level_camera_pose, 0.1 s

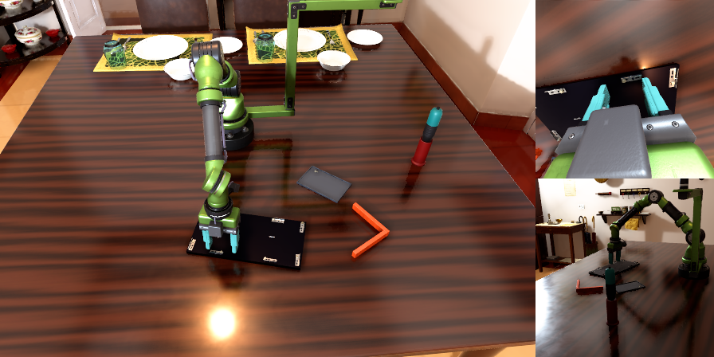R -124 833 596, -2 100 -10, -99 0 17, 60. Camera 865, 0 70 71, 100 0 0
R469708399498600490401500517060

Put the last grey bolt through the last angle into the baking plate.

R470704400498600494402500519060
